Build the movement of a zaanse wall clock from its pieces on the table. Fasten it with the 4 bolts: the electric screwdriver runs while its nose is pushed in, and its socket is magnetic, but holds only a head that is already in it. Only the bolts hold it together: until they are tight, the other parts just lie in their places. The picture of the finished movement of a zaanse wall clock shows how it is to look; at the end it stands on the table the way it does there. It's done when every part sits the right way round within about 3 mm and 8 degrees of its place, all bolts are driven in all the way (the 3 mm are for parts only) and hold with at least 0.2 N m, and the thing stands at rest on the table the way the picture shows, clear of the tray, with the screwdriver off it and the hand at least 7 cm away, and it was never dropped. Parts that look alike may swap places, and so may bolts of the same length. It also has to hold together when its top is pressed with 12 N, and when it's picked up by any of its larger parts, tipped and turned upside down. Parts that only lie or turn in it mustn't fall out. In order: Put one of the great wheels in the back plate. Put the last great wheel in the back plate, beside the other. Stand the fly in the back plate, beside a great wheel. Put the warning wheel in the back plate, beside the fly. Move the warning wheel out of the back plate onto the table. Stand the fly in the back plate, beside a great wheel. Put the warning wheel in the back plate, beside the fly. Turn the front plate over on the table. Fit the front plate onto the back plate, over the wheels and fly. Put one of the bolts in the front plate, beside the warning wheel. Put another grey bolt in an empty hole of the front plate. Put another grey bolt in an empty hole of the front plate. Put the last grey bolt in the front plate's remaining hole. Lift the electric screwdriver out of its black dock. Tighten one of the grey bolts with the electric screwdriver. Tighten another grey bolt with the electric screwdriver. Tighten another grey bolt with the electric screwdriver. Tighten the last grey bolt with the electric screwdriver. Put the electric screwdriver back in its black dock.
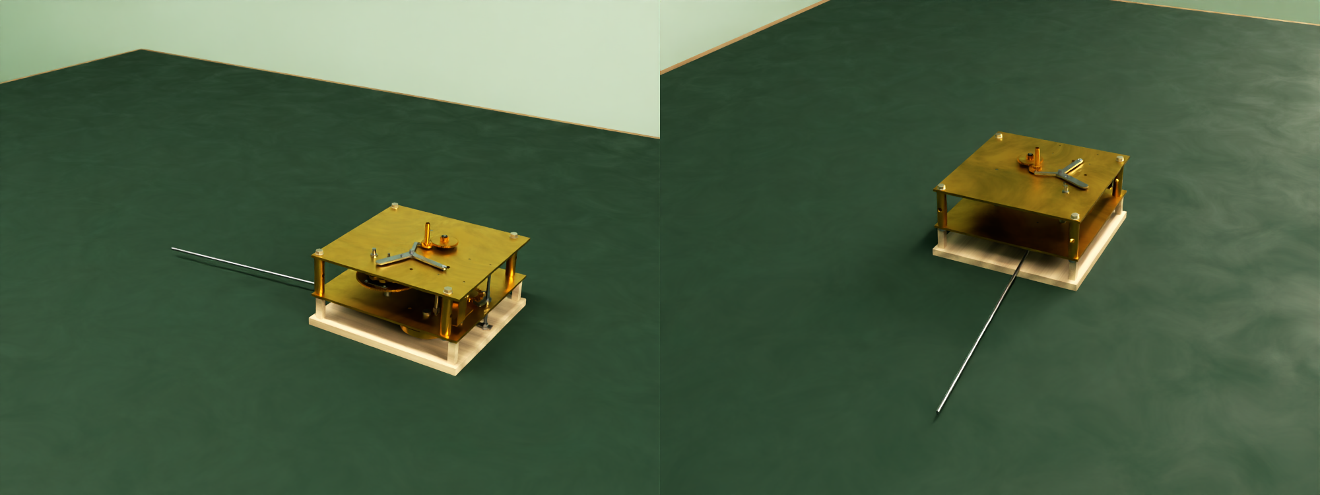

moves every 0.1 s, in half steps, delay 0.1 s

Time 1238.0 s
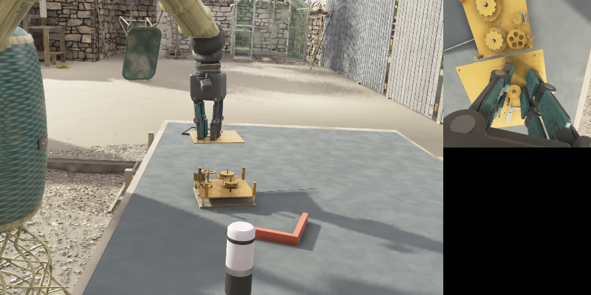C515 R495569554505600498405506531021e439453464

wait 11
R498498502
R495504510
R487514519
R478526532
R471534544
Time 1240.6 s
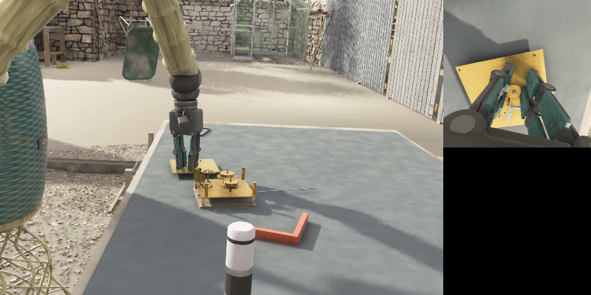C515 R480597575505600498405506531021e449457493

hold
R500500500
hold
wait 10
R500500500
hold
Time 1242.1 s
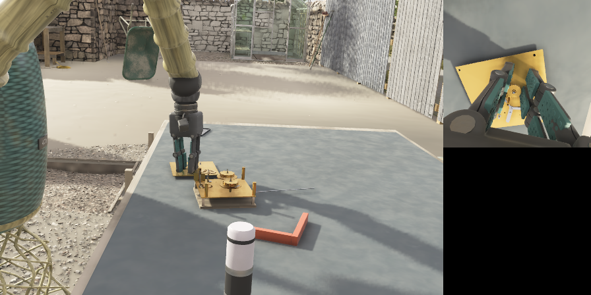C515 R480599575505600498405506531021e449457495

R500500500
R498500500
R498502500
hold
R500500500
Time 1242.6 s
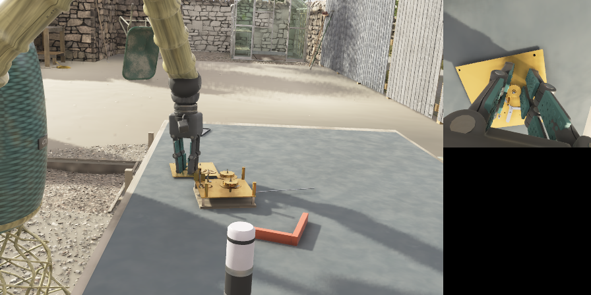C515 R480599575505600498405506531021e450458495

R500500500
R500500500
R500498500
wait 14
R500500502
hold
hold
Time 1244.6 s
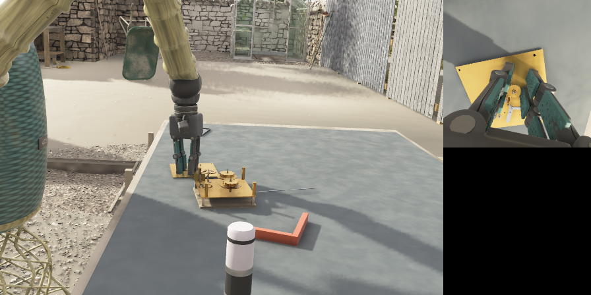C515 R480600575505600498405505531021e450458495

hold
hold
R500500500
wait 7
R500502500500500500515
R500502500500500500509
hold
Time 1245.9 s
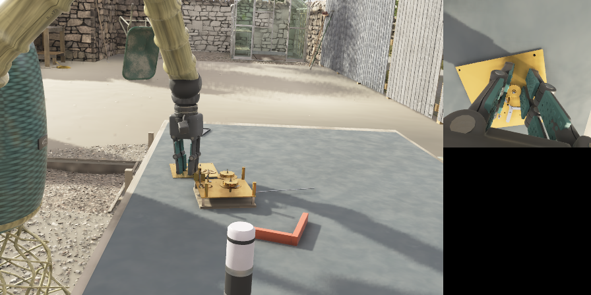C515 R480600575505600498405505531025e450458495

hold
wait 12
R500500500
R500498500
R500492500
R500480500
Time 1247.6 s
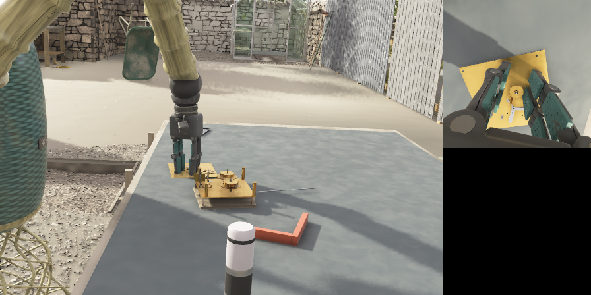C515 R480600575505600498405505531031e450458495

R500468502
R500460502
R500458500
R500464500
R500474500
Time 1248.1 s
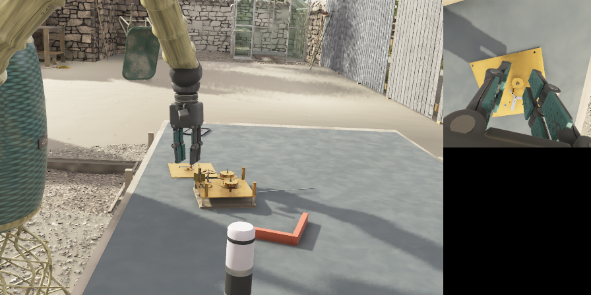C515 R480591575505600498405505531031e446454491

R500486500
hold
hold
hold
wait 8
R500494500
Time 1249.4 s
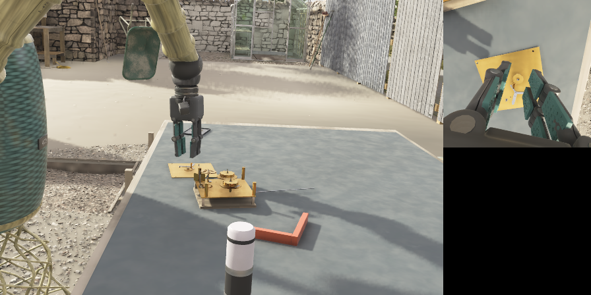C515 R480587575505600498405505531031e445453489

R500486500e497498492
R500478502
R500472502
R500474502
R500480500
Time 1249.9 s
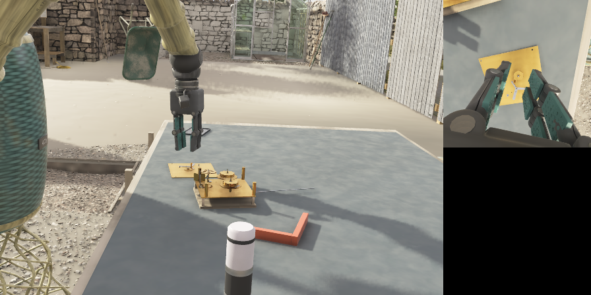C515 R480582576505600498405505531031e443452487

R500488498
hold
hold
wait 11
R500500500500500500505
R500500498500494500500
